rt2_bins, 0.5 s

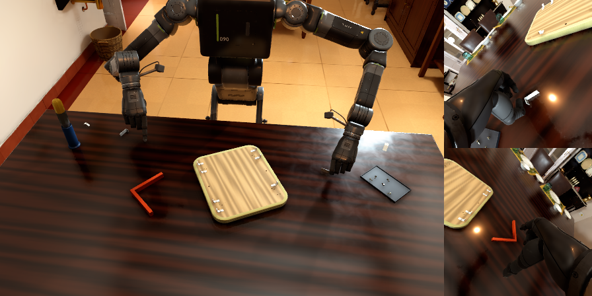R 470 -282 201, 1 -1 -100, 94 33 0, 72, tips 15 -12 123, 15 106 124, 6 43 74, -10 40 66, -22 39 59. L 447 398 23, 11 -6 -99, -90 41 -12, 6, tips 18 -32 107, 18 -62 108, 7 -43 74, -10 -40 66, -21 -39 59. Base. Camera 1337 80 943, -73 -8 -68, -10 100 -1

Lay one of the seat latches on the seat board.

0 128 128 128 128 128 128 65 128 128 128 128 128 128 128 128 128 128 128 128 128 128 128 122 118 111 126 128 145 239 128 128 128 128 128 128 128 128 128 128 128 128 128 128 128 128 128 128
